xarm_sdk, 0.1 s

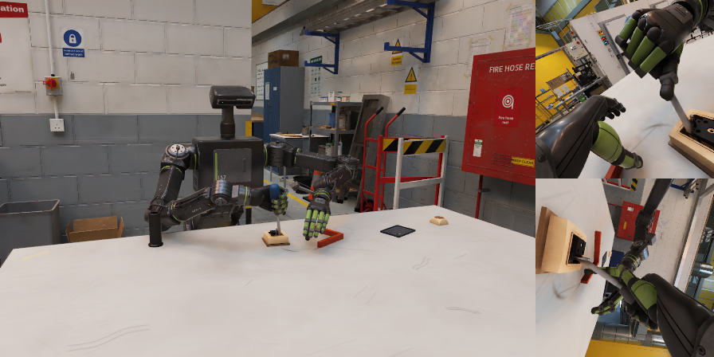R 575 55 127, 70 60 -39, -56 80 23, 0, tips 67 95 79, 21 35 80, 5 27 68, -11 25 63, -27 39 74. L 576 120 49, 29 -37 -88, -80 41 -44, 85, tips 15 3 125, 21 -97 125, 4 -97 125, -12 -98 122, -28 -97 106. Base. Camera 1665 -425 468, -92 34 -19, 35 94 1
right.set_servo_cartesian([575.3, 55.3, 126.8, 149.1, 63.3, -172.9])
right.set_gripper_position(0)
right.move_thumb(67.3, 95.1, 79.1)
right.move_index(20.9, 34.6, 80.2)
right.move_middle(5.1, 27.5, 67.8)
right.move_ring(-11.1, 25.1, 63.1)
right.move_little(-27.4, 39.1, 73.7)
left.set_servo_cartesian([576.3, 119.7, 48.7, -153.6, -9.9, -122.3])
left.set_gripper_position(756)
left.move_thumb(14.5, 3.1, 124.6)
left.move_index(21.1, -97.1, 125.2)
left.move_middle(4.0, -97.3, 125.1)
left.move_ring(-12.1, -97.8, 121.7)
left.move_little(-27.6, -96.6, 106.3)
base.move(0.0, 0.0, 0.0)

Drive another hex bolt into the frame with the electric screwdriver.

right.set_servo_cartesian([575.8, 55.1, 127.6, 149.9, 64.0, -172.3])
right.move_thumb(64.7, 96.0, 80.0)
right.move_index(21.4, 34.0, 74.4)
right.move_middle(5.3, 28.7, 61.6)
right.move_ring(-10.7, 27.3, 57.2)
right.move_little(-27.4, 40.0, 71.5)
left.set_servo_cartesian([576.5, 119.7, 48.2, -153.7, -10.0, -122.3])
left.set_gripper_position(758)
left.move_thumb(14.6, 3.3, 124.6)
left.move_index(21.0, -97.3, 125.2)
left.move_middle(4.1, -97.4, 125.1)
left.move_ring(-12.1, -98.0, 121.7)
left.move_little(-28.1, -98.3, 106.0)
base.move(0.0, 0.2, 0.0)
